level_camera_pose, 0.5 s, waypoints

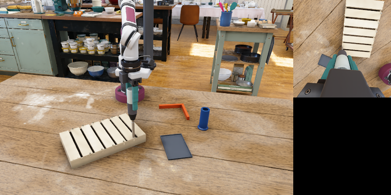R -54 419 730, -1 100 -2, -50 1 86, 35. Camera 1376, 0 47 88, 100 0 0
R486605432499600498450501586035

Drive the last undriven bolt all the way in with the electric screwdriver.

R487605433499600499450500586001
